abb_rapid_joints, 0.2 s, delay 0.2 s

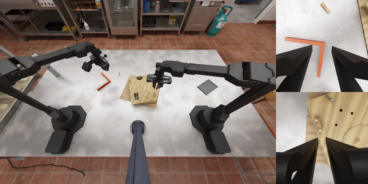R joints 60 9 101 0 67 -115, 256 -124 870, 2 5 -100, 9 100 5, 12. L joints 34 5 100 1 65 -6, 397 241 903, 14 -11 -99, -64 -77 -1, 30. Head 0 60. Camera -93 0 1412, 50 0 -87, 0 -100 0
T_ROB_R: MoveAbsJ [60.3,8.9,100.9,0.2,67.3,-114.8], vmax, fine, tool0;
T_ROB_R: g_MoveTo 11.8;
T_ROB_L: MoveAbsJ [33.9,4.6,100.4,0.8,65.1,-6.3], vmax, fine, tool0;
T_ROB_L: g_MoveTo 30.1;
Set_head [0.0,59.9];

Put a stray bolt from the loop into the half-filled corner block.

T_ROB_R: MoveAbsJ [63.4,9.4,100.9,0.2,67.7,-127.2], vmax, fine, tool0;
